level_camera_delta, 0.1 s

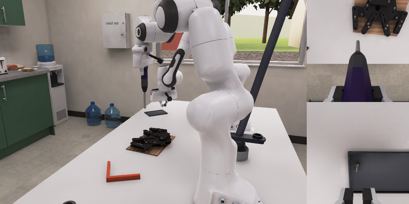R 71 483 1680, 0 100 -1, -91 0 -40, 12. L -52 186 1287, -2 100 1, -34 0 -94, 34. Camera 545, 0 26 96, 100 1 0

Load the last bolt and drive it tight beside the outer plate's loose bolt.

R500511500501500500500 L498499501500500500490
